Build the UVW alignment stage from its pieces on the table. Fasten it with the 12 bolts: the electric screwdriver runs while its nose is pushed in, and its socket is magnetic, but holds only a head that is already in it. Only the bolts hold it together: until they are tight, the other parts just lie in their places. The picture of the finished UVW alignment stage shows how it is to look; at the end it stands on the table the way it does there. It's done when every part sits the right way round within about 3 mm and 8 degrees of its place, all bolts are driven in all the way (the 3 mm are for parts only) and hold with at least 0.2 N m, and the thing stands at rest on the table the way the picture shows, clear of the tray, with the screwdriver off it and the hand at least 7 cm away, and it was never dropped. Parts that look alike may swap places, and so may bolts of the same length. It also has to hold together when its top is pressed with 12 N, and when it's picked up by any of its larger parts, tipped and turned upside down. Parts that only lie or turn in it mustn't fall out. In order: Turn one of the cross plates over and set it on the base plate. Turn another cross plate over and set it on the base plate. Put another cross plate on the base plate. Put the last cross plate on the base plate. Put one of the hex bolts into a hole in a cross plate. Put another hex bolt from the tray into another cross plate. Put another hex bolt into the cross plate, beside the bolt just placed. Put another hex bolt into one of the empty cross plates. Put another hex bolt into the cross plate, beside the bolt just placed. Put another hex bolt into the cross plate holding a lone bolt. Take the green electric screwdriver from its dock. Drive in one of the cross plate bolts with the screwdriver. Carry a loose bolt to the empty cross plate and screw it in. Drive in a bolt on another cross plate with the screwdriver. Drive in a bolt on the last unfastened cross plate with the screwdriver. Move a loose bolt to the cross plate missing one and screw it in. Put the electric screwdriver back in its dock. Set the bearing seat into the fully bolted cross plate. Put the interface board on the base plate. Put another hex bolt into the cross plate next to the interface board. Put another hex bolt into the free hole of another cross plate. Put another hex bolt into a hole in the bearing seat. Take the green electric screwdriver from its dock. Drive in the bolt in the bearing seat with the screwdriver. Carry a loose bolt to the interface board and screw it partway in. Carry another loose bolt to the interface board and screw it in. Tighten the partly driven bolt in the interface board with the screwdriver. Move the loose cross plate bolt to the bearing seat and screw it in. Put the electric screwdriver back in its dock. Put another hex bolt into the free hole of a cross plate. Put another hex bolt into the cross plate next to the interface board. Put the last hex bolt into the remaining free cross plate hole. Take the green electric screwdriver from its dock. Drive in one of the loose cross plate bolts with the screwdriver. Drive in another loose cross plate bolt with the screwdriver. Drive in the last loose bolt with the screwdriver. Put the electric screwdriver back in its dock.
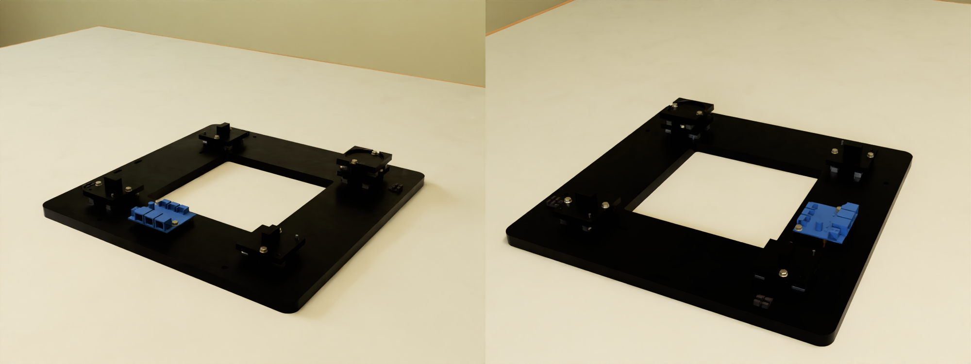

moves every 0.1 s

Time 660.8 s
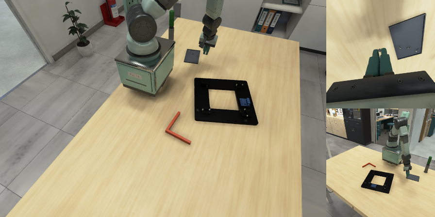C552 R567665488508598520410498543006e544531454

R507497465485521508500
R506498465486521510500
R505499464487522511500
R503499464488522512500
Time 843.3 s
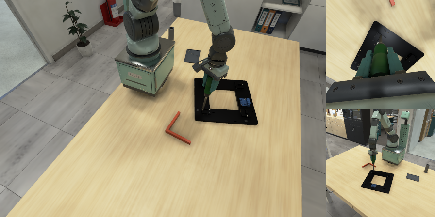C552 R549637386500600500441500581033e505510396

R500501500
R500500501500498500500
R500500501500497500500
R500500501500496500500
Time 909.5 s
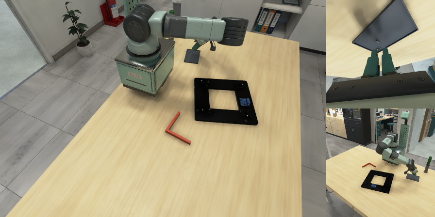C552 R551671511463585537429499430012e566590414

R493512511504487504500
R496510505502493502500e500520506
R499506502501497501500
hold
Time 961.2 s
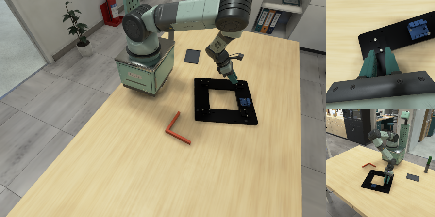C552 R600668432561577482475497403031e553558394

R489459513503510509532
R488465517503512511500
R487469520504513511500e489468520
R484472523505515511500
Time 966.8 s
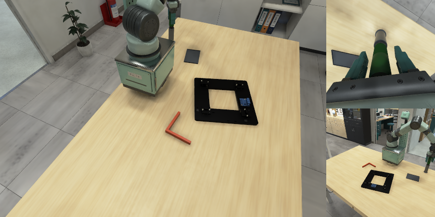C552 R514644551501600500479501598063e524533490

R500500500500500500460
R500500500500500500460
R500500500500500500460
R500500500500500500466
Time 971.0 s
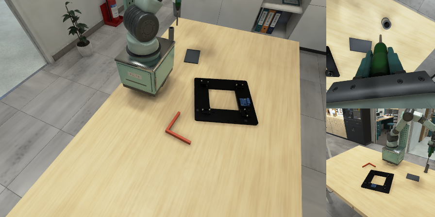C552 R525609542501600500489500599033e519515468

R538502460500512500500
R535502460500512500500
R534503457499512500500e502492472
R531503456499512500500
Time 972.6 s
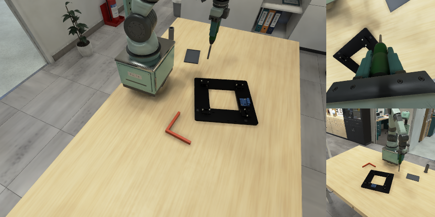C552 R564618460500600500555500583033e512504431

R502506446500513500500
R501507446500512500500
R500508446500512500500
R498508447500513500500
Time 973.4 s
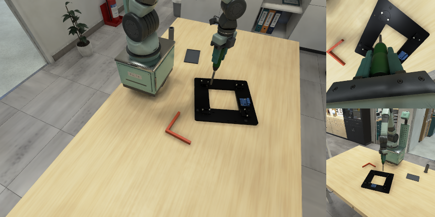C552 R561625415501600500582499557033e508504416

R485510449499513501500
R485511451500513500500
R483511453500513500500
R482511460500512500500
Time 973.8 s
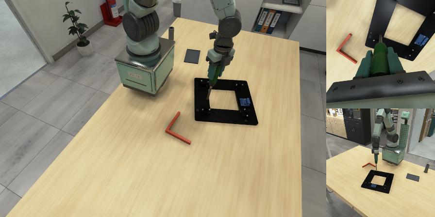C552 R554630394500600500592500540033e507506408

R485511471500510500500
R491511484500506500500
R496508493
hold
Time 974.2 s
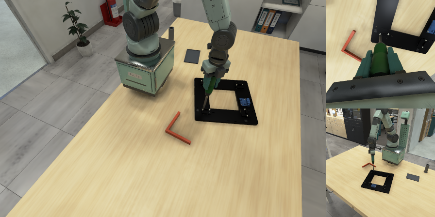C552 R549635385500600500595500531033e508508403

R500500500
hold
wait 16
R500500500
R499503501
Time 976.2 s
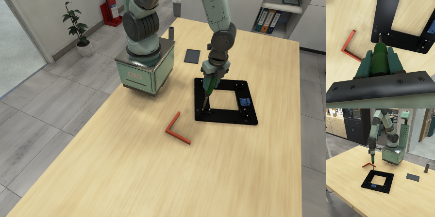C552 R549635385500600500595500531033e508508403

R499505503
R499504502
R500502500
R500502500
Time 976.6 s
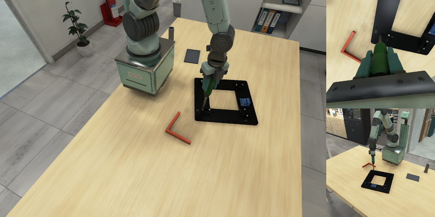C552 R549637386500600500595500531033e509509402

R500502500
R500501500
R500501499
hold
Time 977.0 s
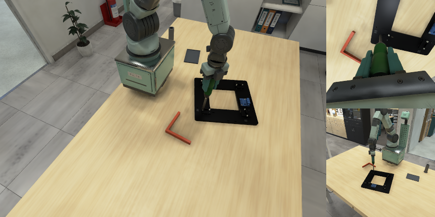C552 R549638386500600501595500531033e510509402

R500501499
hold
R500502500e501502497
R500504500
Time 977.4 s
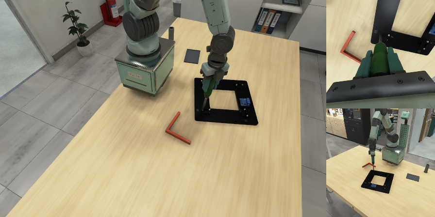C552 R549638386500600501595500531033e510510401

R499506500
R499505500
R499505500
hold
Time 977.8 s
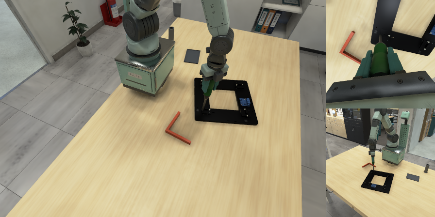C552 R549639386500600500595500531033e510510400

hold
hold
R500504500
hold
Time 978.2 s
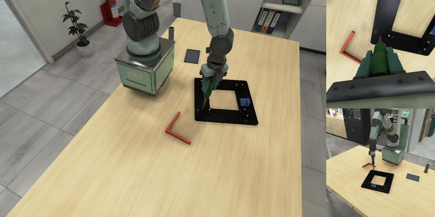C552 R549639386500600500595500531033e510510400

hold
hold
R499504500
hold
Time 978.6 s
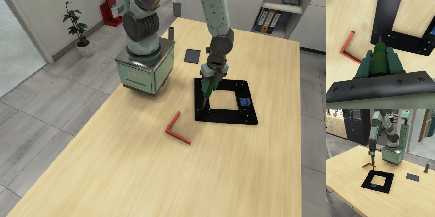C552 R549640386500600500595500531033e511510400

hold
R500504500
hold
hold
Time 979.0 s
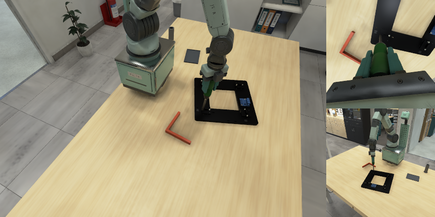C552 R549640386500600500595500531033e511511400

hold
hold
hold
hold
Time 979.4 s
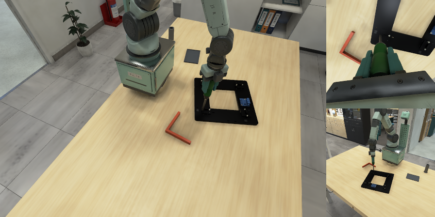C552 R549640386500600500595500531033e511511400

R500504500
hold
hold
hold
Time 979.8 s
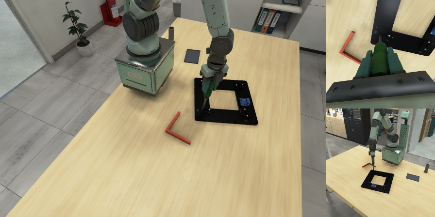C552 R549640386500600500595500531033e511511400

R499504500
hold
hold
hold
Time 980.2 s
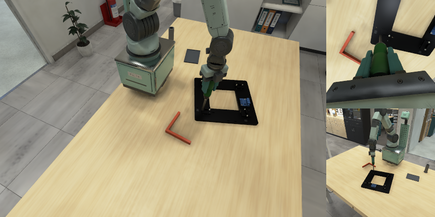C552 R549640386500600500595500531033e511511400

hold
hold
hold
R499504501
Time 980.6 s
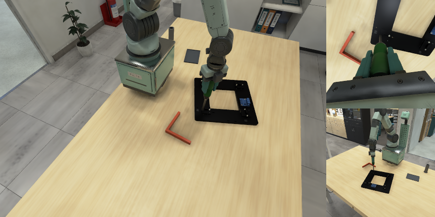C552 R549640386500600500595500531033e511511400

hold
hold
hold
hold
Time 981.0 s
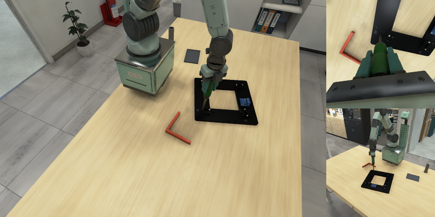C552 R549640386500600500595500531033e511511400

hold
hold
hold
R500503500
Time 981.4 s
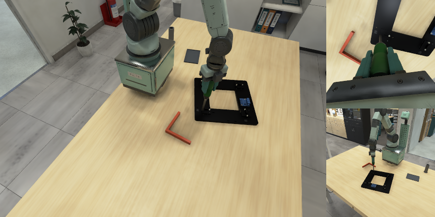C552 R549641386500600500595500531033e511511400

hold
hold
hold
hold
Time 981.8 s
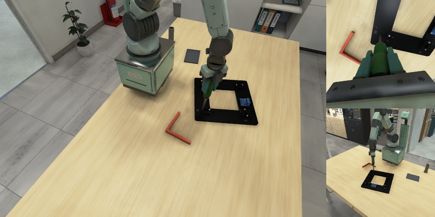C552 R549641386500600500595500531033e511511400

hold
hold
hold
hold
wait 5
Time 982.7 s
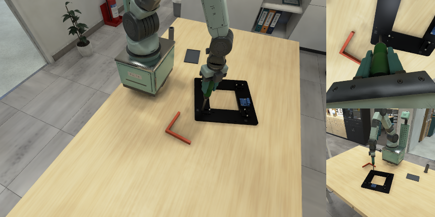C552 R549641386500600500595500531033e511511400

hold
hold
hold
hold
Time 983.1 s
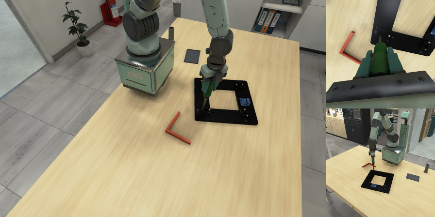C552 R549641386500600500595500531033e511511400

hold
hold
hold
hold
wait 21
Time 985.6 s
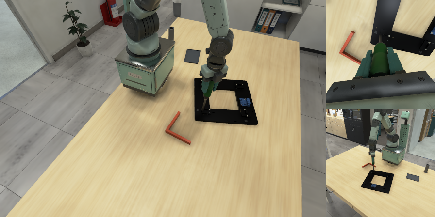C552 R549641386500600500595500531033e511511400

hold
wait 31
R499498500
R500492500
R508485500
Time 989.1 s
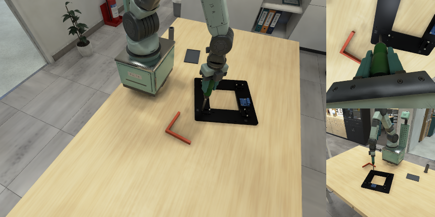C552 R549639386500600500595500531033e510510401

R521478500500498500500
R532479499500497500500
R540485498500496500500
R546491499500496500500
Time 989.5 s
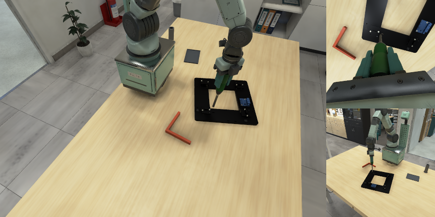C552 R564631385500600500594500535033e512510402

R549494500499495500500
R548496501499495499500
R549497501500496499500e525519492
R547499500500496500500
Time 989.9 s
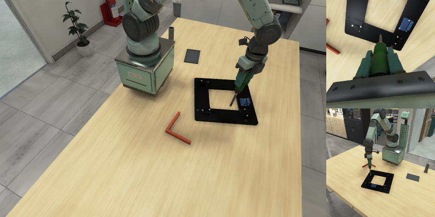C552 R584630385500600500591500541033e522517400

R548501501500495500500
R544505501500496499500
R537508501500497499500
R524510500500497499500
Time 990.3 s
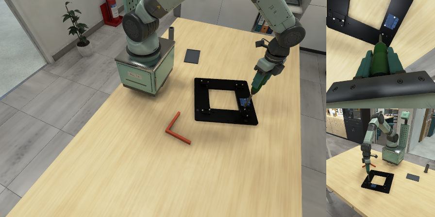C552 R601633385500600500589500546033e534527398

R511510500
R503507500
R501502500
hold
hold
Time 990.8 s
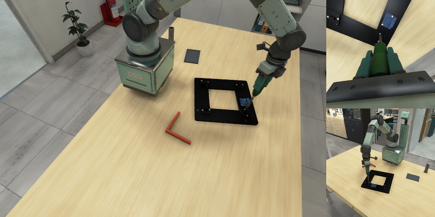C552 R603635385501600500588500547033e537530397

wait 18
R499500501
R498502502
R498503502
R499504501
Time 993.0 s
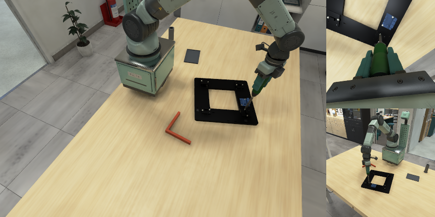C552 R602636385501600500588499547033e537530397

R500504500
R500504500
hold
R500500501
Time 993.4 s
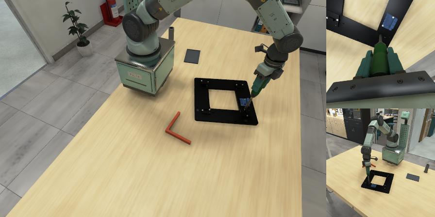C552 R602638385500600500588500547033e537531397

R500501501
hold
R499500500
hold
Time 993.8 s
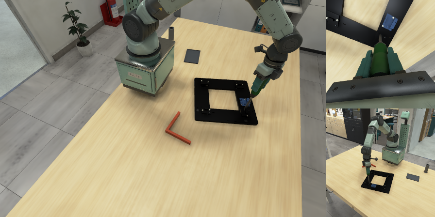C552 R602638386500600500588500547033e538531397

R500501499
R500503499
R500505500
R500507500
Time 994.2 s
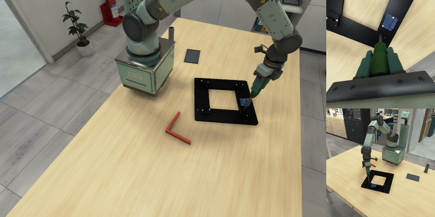C552 R602639386500600500588499547033e538531397

R500507500
hold
R499505501
hold
